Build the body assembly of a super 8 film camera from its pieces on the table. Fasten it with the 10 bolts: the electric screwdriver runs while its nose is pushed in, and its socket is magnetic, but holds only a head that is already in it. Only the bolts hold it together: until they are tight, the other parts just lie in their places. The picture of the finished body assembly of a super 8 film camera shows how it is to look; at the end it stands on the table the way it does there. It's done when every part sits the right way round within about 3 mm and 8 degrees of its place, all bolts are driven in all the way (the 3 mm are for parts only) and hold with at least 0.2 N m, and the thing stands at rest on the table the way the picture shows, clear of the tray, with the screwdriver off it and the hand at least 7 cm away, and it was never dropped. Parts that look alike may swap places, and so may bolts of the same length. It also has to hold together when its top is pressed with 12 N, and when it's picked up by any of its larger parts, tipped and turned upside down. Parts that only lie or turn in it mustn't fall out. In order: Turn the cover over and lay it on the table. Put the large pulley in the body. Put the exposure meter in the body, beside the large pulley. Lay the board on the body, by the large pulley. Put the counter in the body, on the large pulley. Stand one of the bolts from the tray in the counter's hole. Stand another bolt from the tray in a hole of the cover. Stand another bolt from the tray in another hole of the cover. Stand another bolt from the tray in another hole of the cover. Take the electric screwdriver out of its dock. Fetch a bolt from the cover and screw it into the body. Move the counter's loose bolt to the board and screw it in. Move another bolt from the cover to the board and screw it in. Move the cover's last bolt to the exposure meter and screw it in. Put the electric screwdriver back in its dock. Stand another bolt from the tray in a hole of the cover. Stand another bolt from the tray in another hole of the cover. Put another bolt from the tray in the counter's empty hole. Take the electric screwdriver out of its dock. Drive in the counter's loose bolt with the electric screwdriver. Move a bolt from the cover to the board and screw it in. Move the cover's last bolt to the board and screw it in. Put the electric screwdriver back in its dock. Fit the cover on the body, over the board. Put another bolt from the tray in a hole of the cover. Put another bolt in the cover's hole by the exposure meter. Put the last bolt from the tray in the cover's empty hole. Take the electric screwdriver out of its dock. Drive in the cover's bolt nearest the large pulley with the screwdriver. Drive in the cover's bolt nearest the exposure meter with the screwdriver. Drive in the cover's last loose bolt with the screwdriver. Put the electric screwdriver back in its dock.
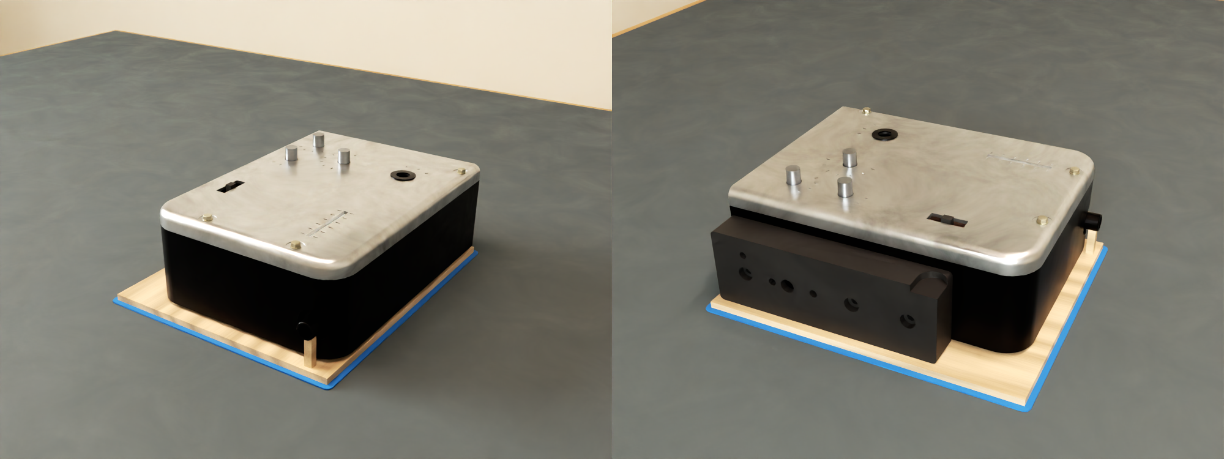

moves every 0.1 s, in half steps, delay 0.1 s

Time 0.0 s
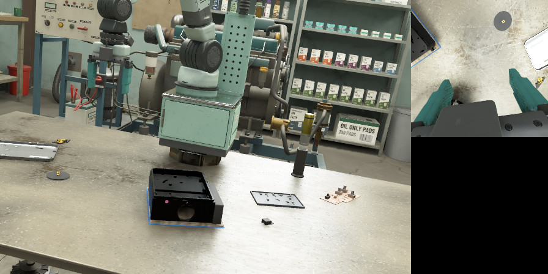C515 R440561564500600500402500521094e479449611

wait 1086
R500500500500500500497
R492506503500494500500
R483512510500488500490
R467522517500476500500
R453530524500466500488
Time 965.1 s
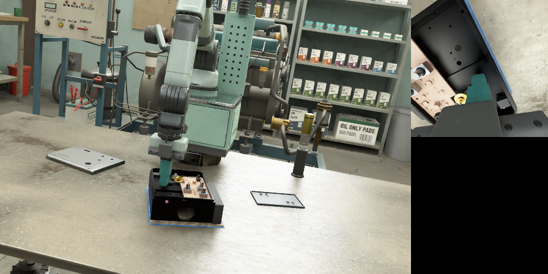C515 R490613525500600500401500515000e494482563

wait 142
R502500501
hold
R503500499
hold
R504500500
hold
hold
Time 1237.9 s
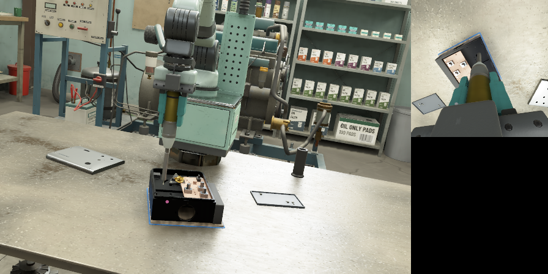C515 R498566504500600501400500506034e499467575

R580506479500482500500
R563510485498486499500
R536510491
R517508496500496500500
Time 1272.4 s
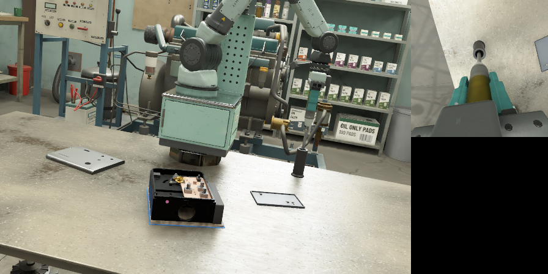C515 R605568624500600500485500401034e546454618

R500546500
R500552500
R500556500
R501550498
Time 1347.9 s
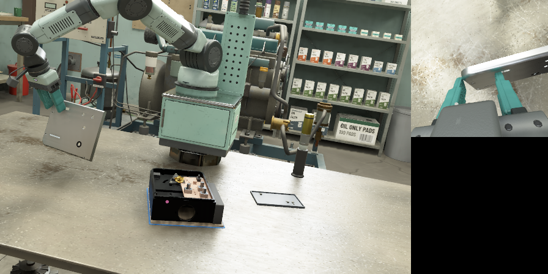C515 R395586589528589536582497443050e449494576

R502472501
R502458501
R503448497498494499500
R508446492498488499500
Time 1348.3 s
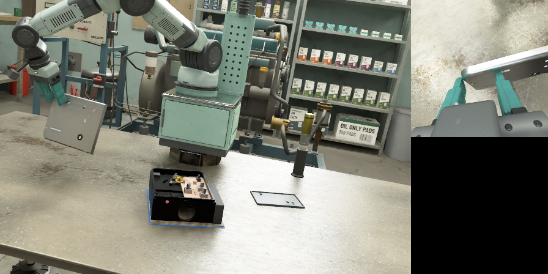C515 R395576589527589536584496446050e451489578

R512452486501478498500
R518458482501466498500
R524466478500458500500
R527474477498454499500
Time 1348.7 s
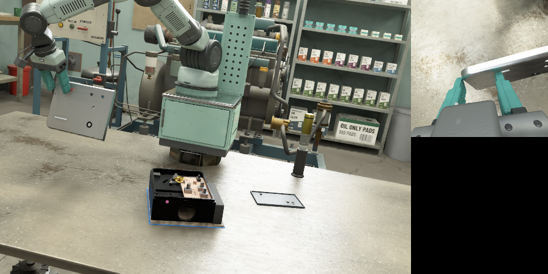C515 R400568585516589542595497469050e460481577

R530476474499450497500
R529478471499448497500
R529480473500450500500
R528480475500450500500
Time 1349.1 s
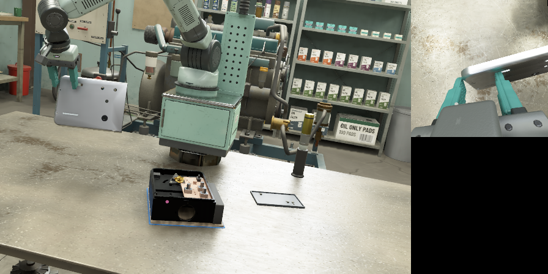C515 R405564580501589545600497503050e472473577

R527480477501452498500
R528478475499450497500
R527480477499450497500
R527484477501452498500
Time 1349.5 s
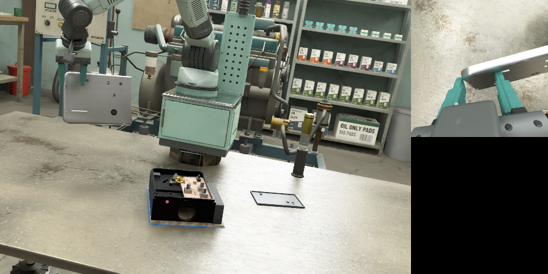C515 R411560575485589542592497540050e483465581

R525490476501450498500
R524496478501452498500
R524498478501452498500
R524498478501450498500
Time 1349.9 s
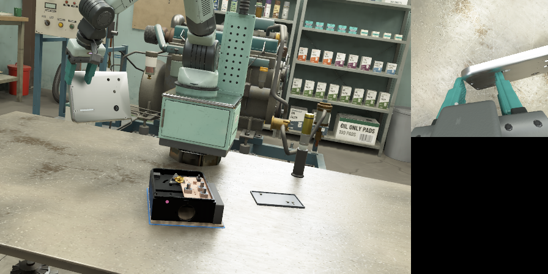C515 R417559569469589532567497574050e490459586

R526498478501450498500
R526498478501450498500
R524498480501450498500
R524498480503452499500
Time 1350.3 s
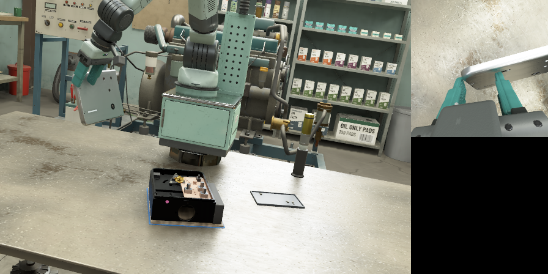C515 R422559565459589518534497594050e494454592

R526498480502452501500
R526500480500452500500
R526500480501450498500
R525498482503450499500
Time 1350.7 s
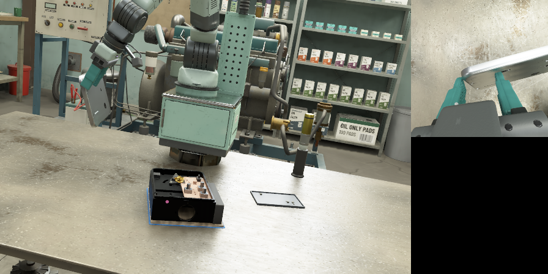C515 R428559560455589502497497600050e497450599

R525498482502450501500
R527500481500450500500
R527500481501450498500
R528498484503450499500
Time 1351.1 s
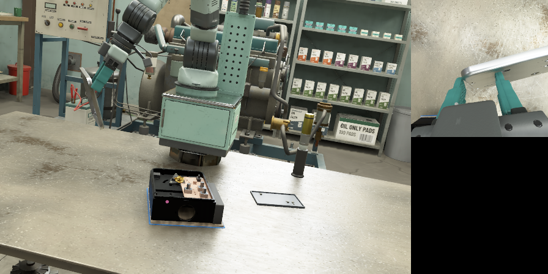C515 R433559556458589485460497592050e496447605

R528498486502450501500
R528498484500450500500
R528498484500450500500
R528498486502450501500
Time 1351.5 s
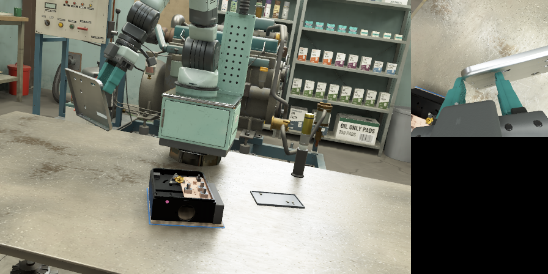C515 R440559553467589470429497570050e492445613

R528498486502450501500
R528498486502452501500
R528498486500452500500
R527500487500452500500
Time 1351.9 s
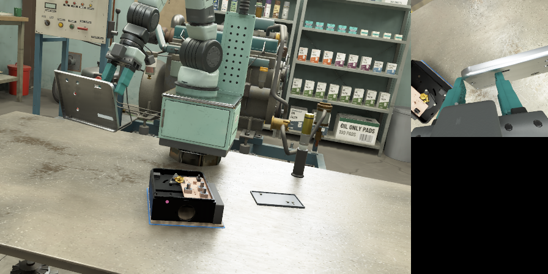C515 R446559550480589460408497540050e484445619

R529500488502450501500e455506529
R531498487502450501500
R533498488500448500500
R532498492500450500500
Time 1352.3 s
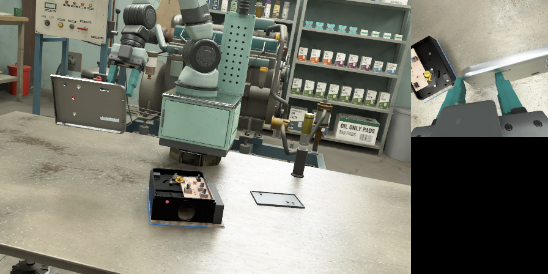C515 R452560547494590456400497509050e473447626

R534498490500448500500
R537498489499448502500
R534502490499450502500
R534506492500450500500
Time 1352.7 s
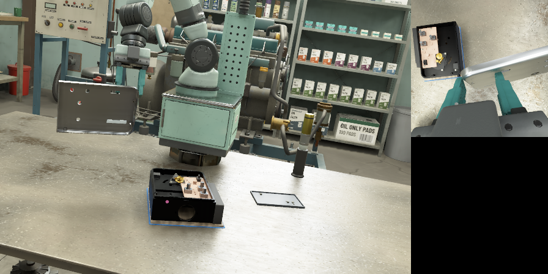C515 R459560545511589457405497470050e461452630

R534508492500450500500
R535510493499450502500e456530492
R536514491497450501500
R535514493497450501500
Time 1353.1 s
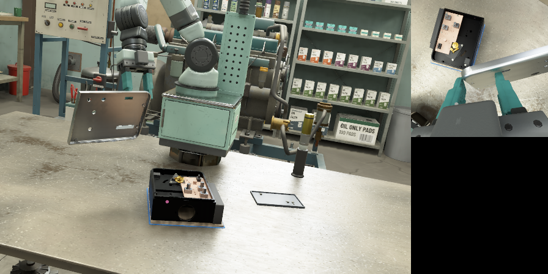C515 R467562544527589464423497437050e450459629

R536514496499450502500
R536516496499450502500
R536516496497450501500
R536516498497450501500
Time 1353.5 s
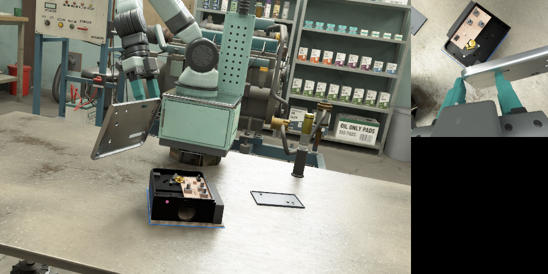C515 R475566543538589476452497412050e441467624

R536516496499450502500
R535516495500450500500
R530516495498454499500
R528514496498460499500
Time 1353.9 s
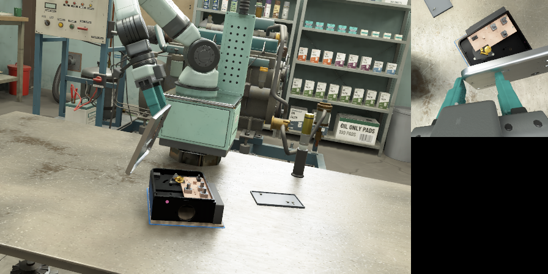C515 R483570542545589493491497400050e435476615

R520508498497472501500
R513504499497482501500
R508502501498490499500
hold
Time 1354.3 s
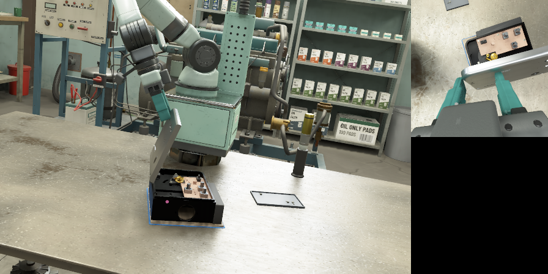C515 R486571542545589498503496400050e434479611

hold
R499498497
hold
hold
hold
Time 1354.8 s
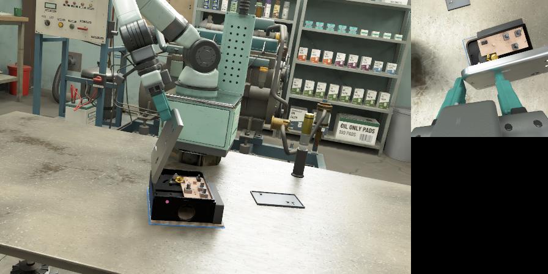C515 R486571542545589498504496400050e434480610

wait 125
R500502500
R498504499500498500500
R498510499
R500516500498498499500
R502520501498498499500
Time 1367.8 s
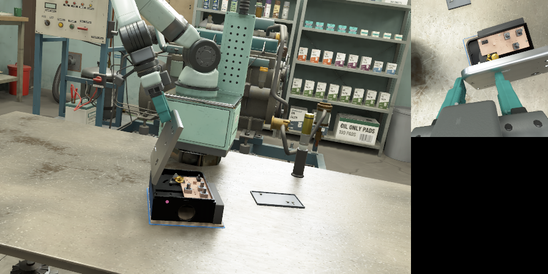C515 R486573542545589499504497400050e434481609

R501524498499498502500
R505522498500498506500
R511518500497498512500
R519514501494500519500
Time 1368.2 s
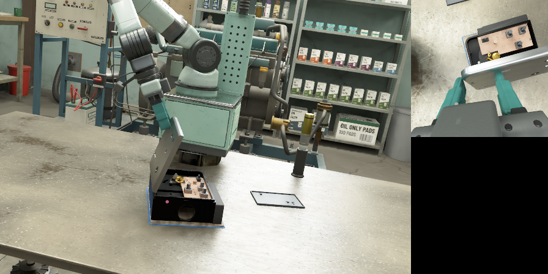C515 R487578542543590500506497400050e436481605

R524512504494500524500
R529512503495500528500
R528514505497500529500
R528514505497500529500
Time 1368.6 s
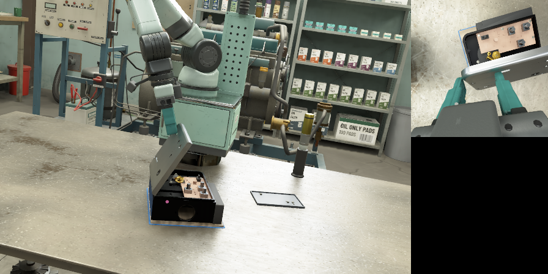C515 R493582543522597496507494400050e451470598

R528516505496500531500
R528516505498500532500
R529516503496500531500
R527518503494500530500
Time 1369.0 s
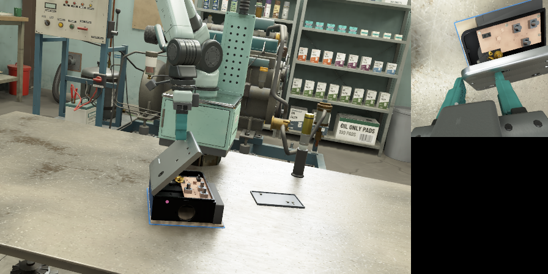C515 R498585544503600494508494400050e472462590

R526520504494498530500
R523522503494498530500
R523524503496500531500
R521526502496500531500
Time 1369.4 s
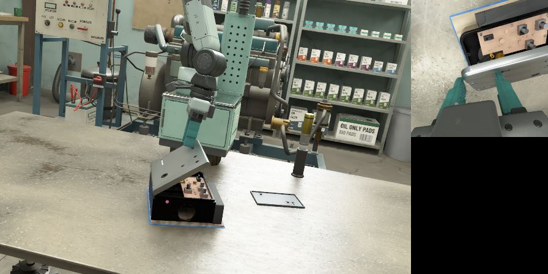C515 R503590544480598490510492401050e492462581

R519526501496500531500
R518526503494500530500
R517526501494500530500
R515526500494498530500
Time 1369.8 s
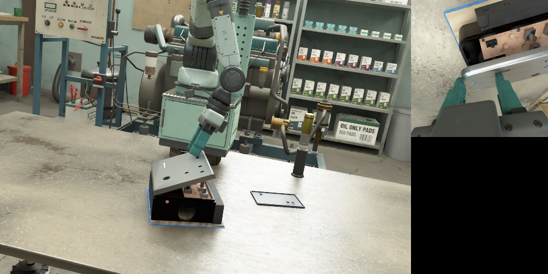C515 R507596545456589487511491401050e507470572

R511524500496498526500
R511522500495500522500
R506518500497500518500
R504514502498500514500
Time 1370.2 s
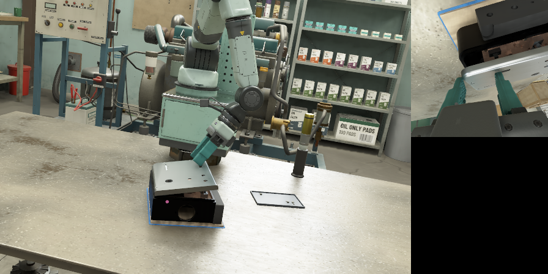C515 R509601545441579484513490401050e518478566

R504510502497500512500
R504508502499500508500
R502506501
R501504503501500503500
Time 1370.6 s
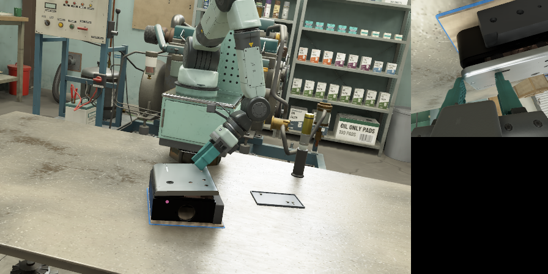C515 R510603545436575484514490401050e522482565

hold
hold
R500500500
hold
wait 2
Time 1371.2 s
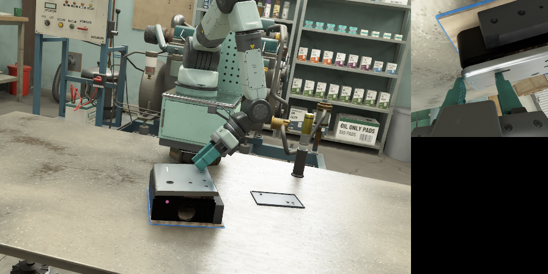C515 R510603545436575484514490401050e522482565

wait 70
R498500499
hold
R496500498501498503500
R494500498
R496500498501500503500
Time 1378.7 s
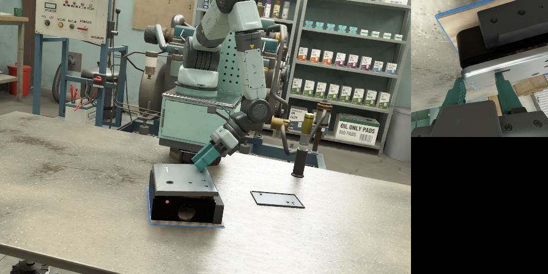C515 R509603545435575483515491402050e522483564

R498500499500502504500
hold
R498500499499500502500
hold
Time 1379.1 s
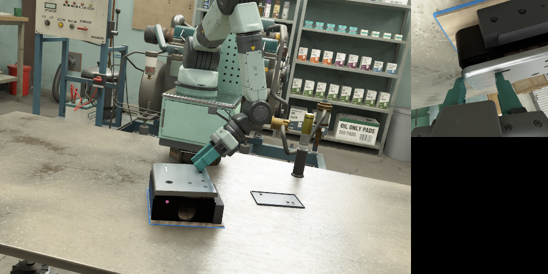C515 R509604545434573483514491401050e523483564

R500500500
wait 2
R499500502
hold
R497500501
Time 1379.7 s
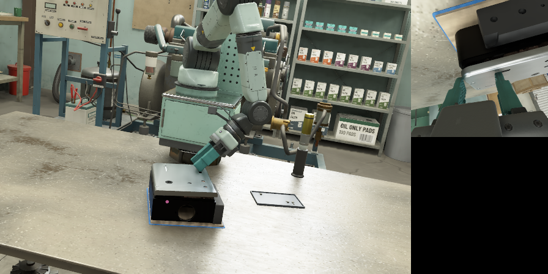C515 R509604545434573483515490402050e523483564

hold
R498500499
hold
R501500498499500502500
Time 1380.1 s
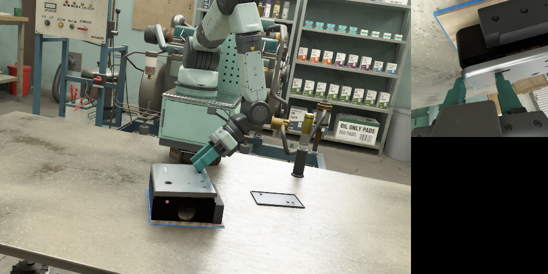C515 R509604545434573484515491401050e523483564

hold
R500502500
R500502500499500502500
R500502500e496506494
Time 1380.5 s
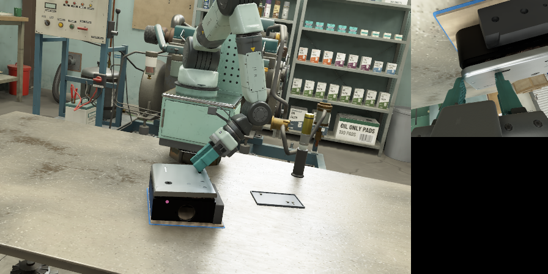C515 R509604545434573483515491402050e523484564

hold
hold
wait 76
R500500500
R500502500
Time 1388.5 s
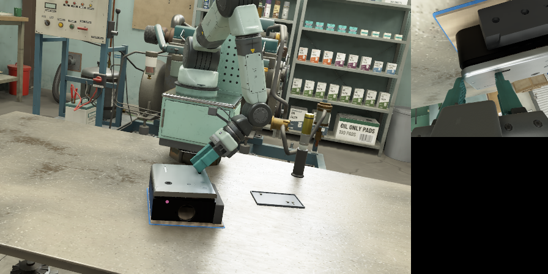C515 R509604545433572483515491402050e523485563

R500504500501500503500
R500504500
R500504500
hold
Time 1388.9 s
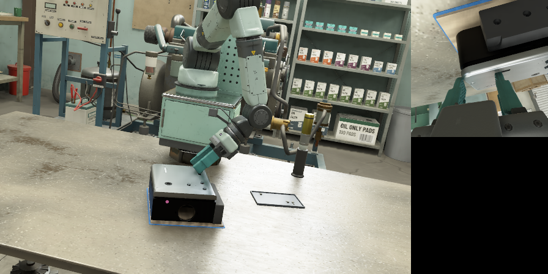C515 R509605545432572484515492401050e523486563

R500500500500500500500
hold
hold
R500500500
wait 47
R500500500500500500514
R500500500500500500505
hold
hold
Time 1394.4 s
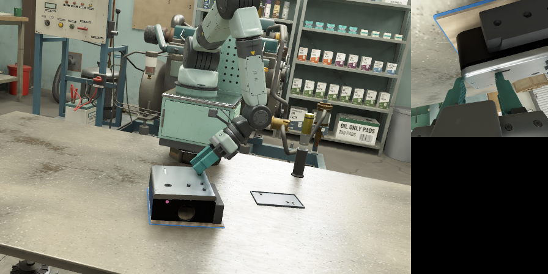C515 R509606545432572484514492401055e523486562

hold
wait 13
R500498500
R500494500
R500488500501500498500
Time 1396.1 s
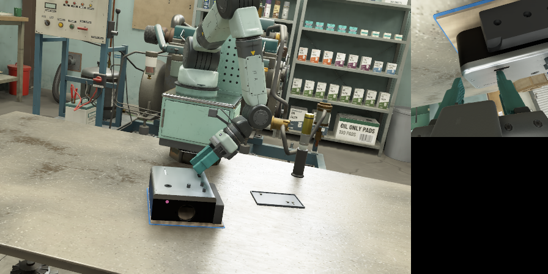C515 R509605545432572484514492401055e523486563

R500482500502500494500
R500482500502500494500
R500484500500500494500
R499490502
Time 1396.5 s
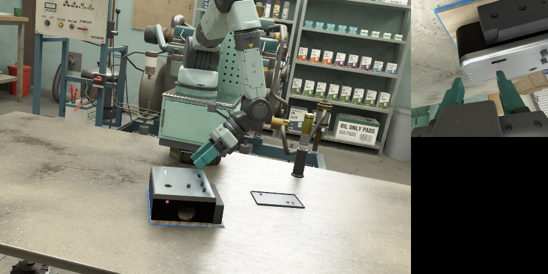C515 R509601545435575485514492401055e520481565

R500496500501500498500
hold
hold
hold
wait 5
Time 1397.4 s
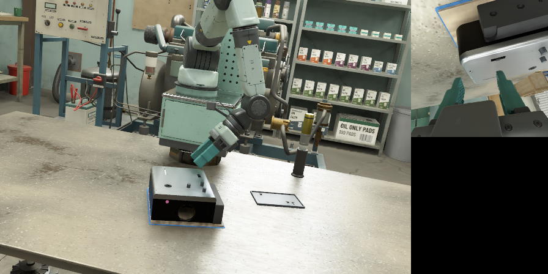C515 R509601545436575485514493401055e519480565

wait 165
R500496500502500494500
R500490500502500490500
R502482501503498482500
R506476502509496473496
R514480504513488469500
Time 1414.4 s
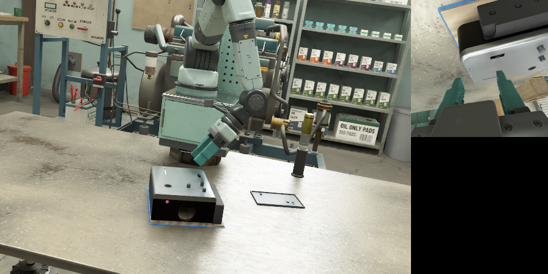C515 R509598545444582487514494401055e512474569

R526486504516478468489
R541496511520464474500
R550506514521454476492
R558510518522450479500
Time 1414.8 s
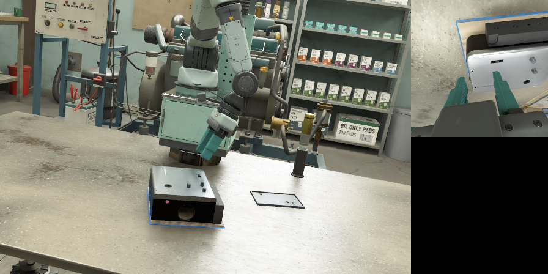C515 R516596547465593489534502406037e504469573

R563510520523446481492
R564506522525444482500
R562502524525444482492
R564500524527442483500e466530477
